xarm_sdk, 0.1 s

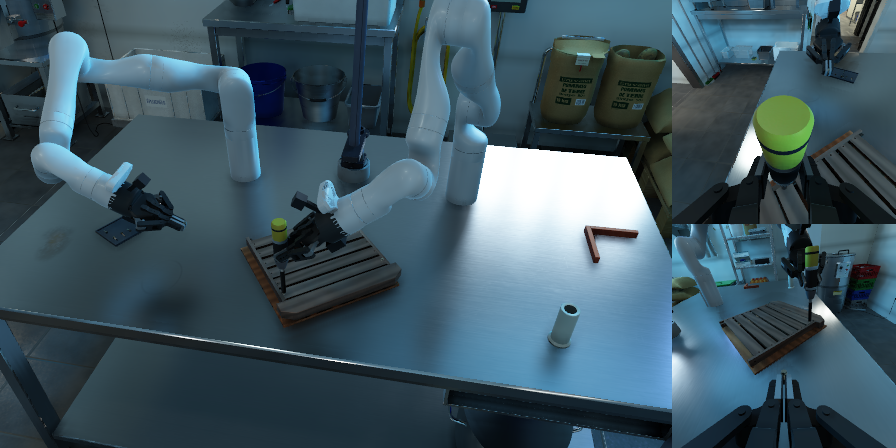R 488 -348 133, -1 90 -43, 100 -4 -9, 2. L 574 -52 170, 11 -81 -58, -99 -13 -2, 31. Camera 1415 218 914, -78 -15 -61, -19 98 0
right.set_servo_cartesian([488.4, -348.0, 133.1, -168.1, -64.0, 77.1])
right.set_gripper_position(16)
left.set_servo_cartesian([573.7, -52.2, 170.1, -178.1, -54.5, -84.3])
left.set_gripper_position(312)

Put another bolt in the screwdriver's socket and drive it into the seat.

right.set_servo_cartesian([509.8, -308.9, 131.2, -170.6, -73.6, 80.2])
right.set_gripper_position(0)
left.set_servo_cartesian([572.9, -51.1, 164.5, -179.2, -54.1, -83.3])
left.set_gripper_position(4)
